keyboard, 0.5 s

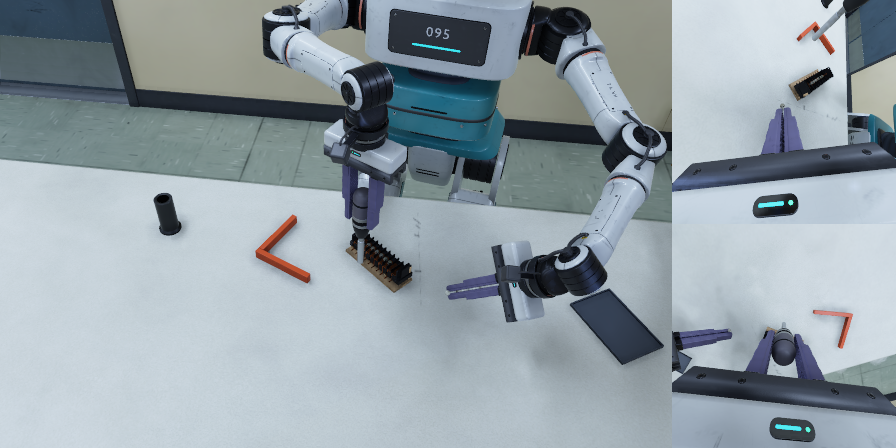R 46 744 774, 0 100 0, -80 0 60, 35. L 223 894 726, -58 70 41, -16 -60 79, 3. Base. Camera 961, 0 70 71, 100 0 0

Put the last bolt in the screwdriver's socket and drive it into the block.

R> x10 L> a96 w14 k20 e25 j26 x2
